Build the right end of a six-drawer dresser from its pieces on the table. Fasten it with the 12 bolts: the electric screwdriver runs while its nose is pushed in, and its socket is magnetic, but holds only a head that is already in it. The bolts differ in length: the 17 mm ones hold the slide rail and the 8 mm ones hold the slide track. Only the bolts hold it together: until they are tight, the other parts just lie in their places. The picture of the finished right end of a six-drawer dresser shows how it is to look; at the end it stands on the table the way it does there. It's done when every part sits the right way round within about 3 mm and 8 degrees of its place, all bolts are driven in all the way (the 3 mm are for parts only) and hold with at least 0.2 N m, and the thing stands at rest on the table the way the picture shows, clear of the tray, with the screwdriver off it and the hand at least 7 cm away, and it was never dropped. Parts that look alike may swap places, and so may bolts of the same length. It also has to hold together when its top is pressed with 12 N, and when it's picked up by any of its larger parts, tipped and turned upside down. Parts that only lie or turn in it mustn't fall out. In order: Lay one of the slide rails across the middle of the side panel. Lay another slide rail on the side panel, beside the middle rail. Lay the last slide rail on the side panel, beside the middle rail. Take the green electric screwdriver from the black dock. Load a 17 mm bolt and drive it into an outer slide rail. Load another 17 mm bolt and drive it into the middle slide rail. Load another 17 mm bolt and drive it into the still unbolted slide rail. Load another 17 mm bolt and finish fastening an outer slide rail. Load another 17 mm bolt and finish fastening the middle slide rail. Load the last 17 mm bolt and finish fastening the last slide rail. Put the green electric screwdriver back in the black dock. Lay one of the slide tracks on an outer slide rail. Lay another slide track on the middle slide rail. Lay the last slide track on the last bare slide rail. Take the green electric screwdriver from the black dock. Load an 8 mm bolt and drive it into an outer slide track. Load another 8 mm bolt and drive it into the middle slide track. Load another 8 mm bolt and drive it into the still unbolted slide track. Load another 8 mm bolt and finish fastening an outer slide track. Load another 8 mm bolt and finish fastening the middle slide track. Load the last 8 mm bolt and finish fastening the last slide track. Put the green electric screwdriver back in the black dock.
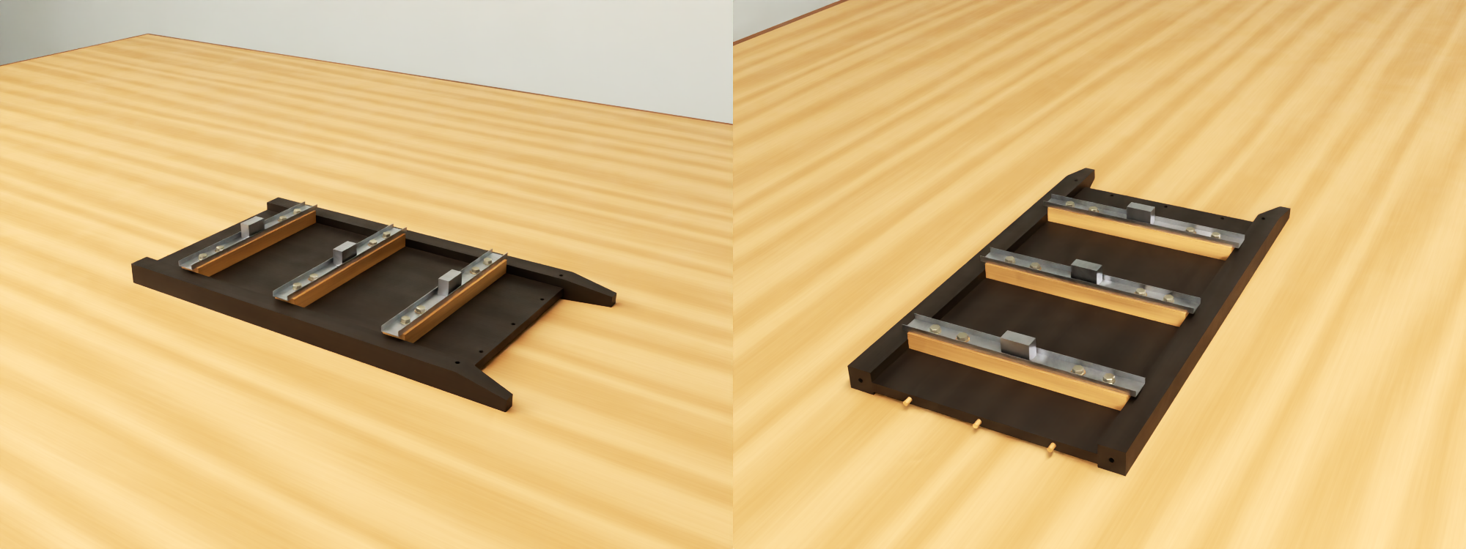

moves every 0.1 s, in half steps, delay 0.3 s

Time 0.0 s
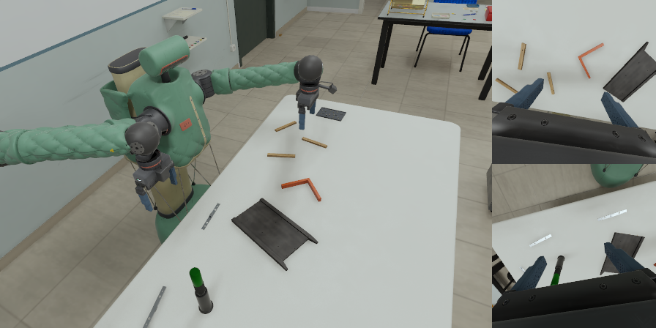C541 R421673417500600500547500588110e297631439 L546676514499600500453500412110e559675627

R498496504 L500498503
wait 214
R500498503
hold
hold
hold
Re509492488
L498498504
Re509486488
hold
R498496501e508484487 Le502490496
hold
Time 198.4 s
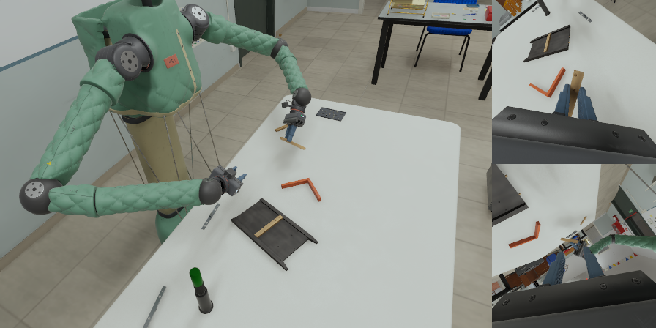C541 R480705477544535583423466554036e331666418 L528719539462559428449551569015e531675703

R552520564509500466500e555602571 L442462431478486571500e443606443
R541510559506500481500 L452468441482490560500
R530504557503500490500 L462476456487494547500
R522500551 L475484473493498530500
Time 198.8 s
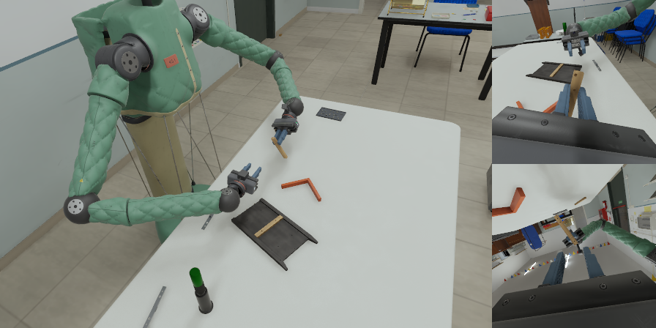C541 R494712491546506588412492547036e343698435 L515711524454526415418526552015e523691696

R514498539 L488492491
R508496524e520504500
R503496510
hold
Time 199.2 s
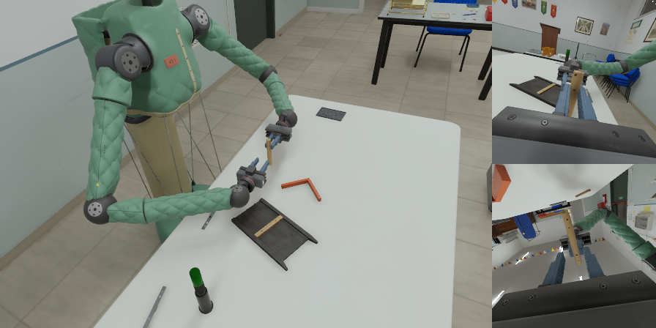C541 R502714503546499589411500546036e350708443 L507706514454502411411500546015e514706688

hold
hold
hold
hold
hold
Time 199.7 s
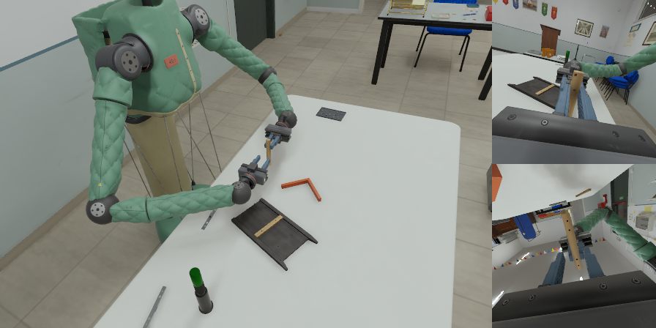C541 R503713505547499588412500547036e351708443 L507706514454501411411500546015e513706687

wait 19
R501498504
R504498512
R508498521
R515498531
R519498536
R517496533
R511498524
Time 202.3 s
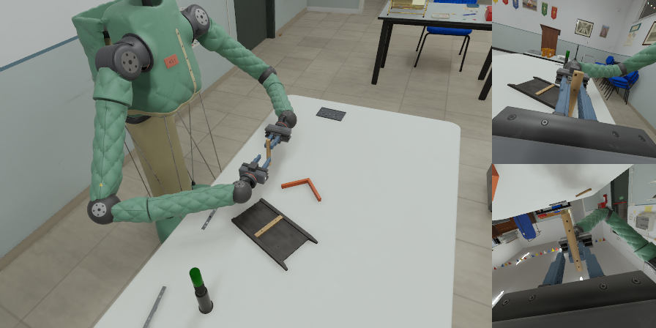C541 R504713507547499588412500547036e352709443 L507706514454501411411500546015e513706687

R506498518
R502498513
R502496509
R501496504498500501464
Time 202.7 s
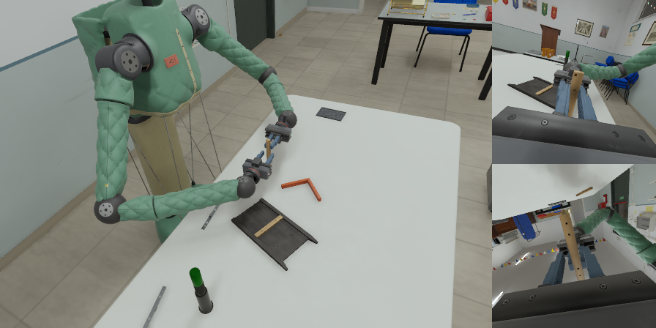C541 R507714513547499588412500547036e356712446 L507706514454501411411500546015e513706687

hold
R498498501500500500500
hold
hold
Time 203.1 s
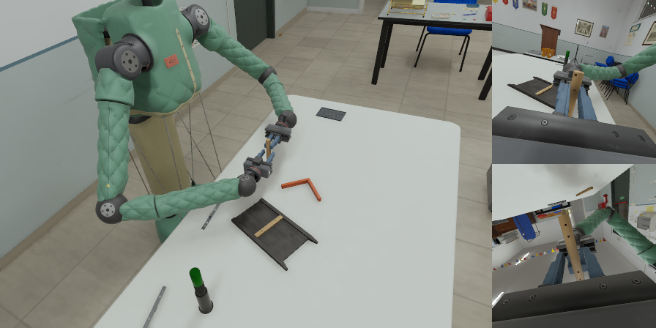C541 R508713515547499588412499547036e357712446 L507706514454501411411500546015e513706687

hold
L498496501498500501500
hold
hold
hold
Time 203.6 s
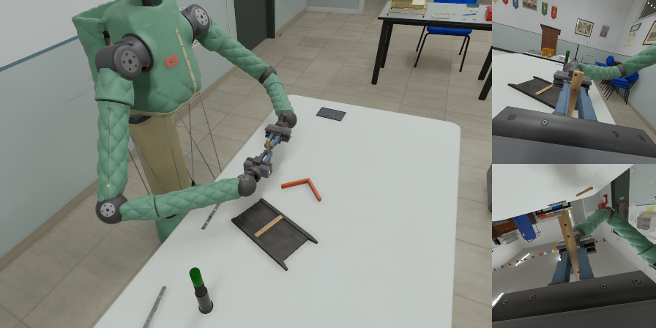C541 R508714515547499588412499547015e357712446 L507706514454501411411500546015e513706687

hold
Re501600629
hold
hold
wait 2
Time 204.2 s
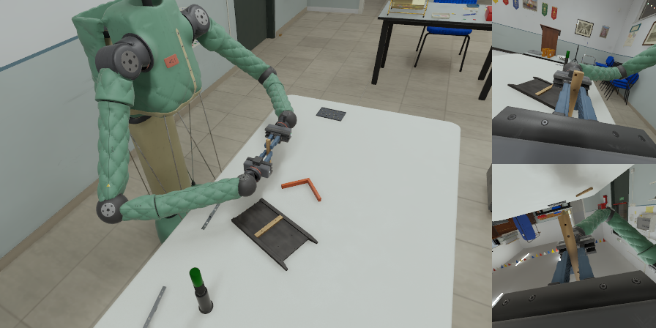C541 R508713515546500589411500546015e357717451 L507705514454500411411500546015e513706687

hold
hold
hold
hold
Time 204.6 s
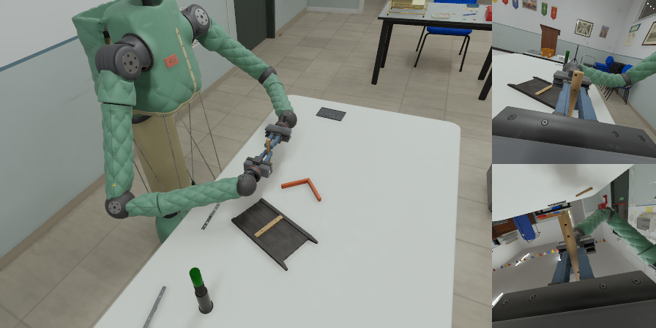C541 R508714515546500589411499546015e356724461 L507706514454501411411500546015e513706687

hold
hold
hold
hold
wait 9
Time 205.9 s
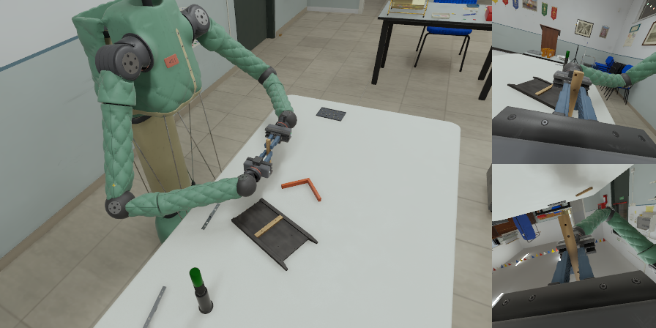C541 R508713515547499589411499547015e356724462 L507706514454500411411500546015e513706687

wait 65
L498498501500500500521
hold
hold
hold
hold
hold
L502498509
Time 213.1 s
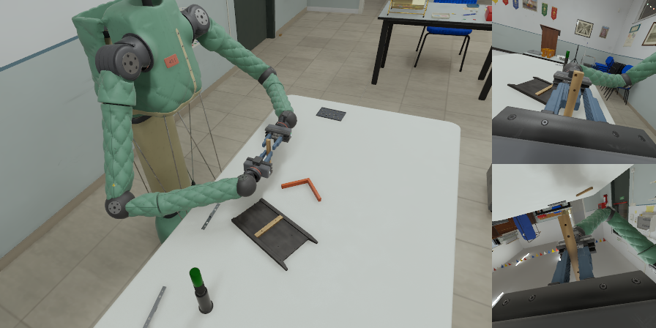C541 R508714515547499588412499547015e356725462 L507706514454500411411500546036e513706687

L508498521
R496500495495500504500 L519498539e495494526
R493508480483500515500 L530498557
R486518458469500525500 L536500573502500496496e496474555
R477524435454502539500 L533506582509500488500
